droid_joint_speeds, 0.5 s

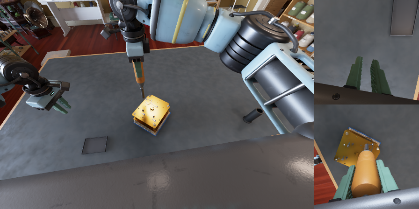R joints 117 7 -81 72 -88 100 -22, 533 3 303, -1 0 -100, 100 -3 -1, 37. L joints 108 61 -92 102 -93 85 -64, 490 347 173, 0 0 -100, -96 27 0, 17. Torso joints 447. Camera 162 -11 589, 57 -9 -82, -15 -99 0

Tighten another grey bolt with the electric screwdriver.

[0.01, 0.04, -0.01, -0.22, -0.03, 0.00, -0.26, 0.76, 0.00, 0.00, 0.00, 0.00, 0.00, 0.00, 0.00, 0.85, 0.000]
